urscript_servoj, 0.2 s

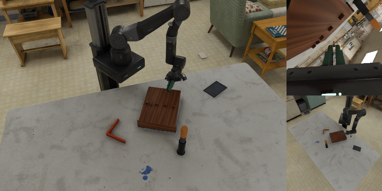R joints -37 70 109 -71 73 36, 468 30 132, 31 -90 -31, 81 8 58, 6. Torso joints 543. Base. Camera 1118 -838 1172, -50 49 -71, 72 69 -3
servoj([-0.6502, 1.2136, 1.8963, -1.2455, 1.2660, 0.6311])
rq_move(241)
set_torso([0.543])
set_base([0.000, 0.000, 0.0000])

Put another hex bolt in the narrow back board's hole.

servoj([-0.5501, 1.2185, 2.0674, -1.4961, 1.2437, 0.5365])
rq_move(255)
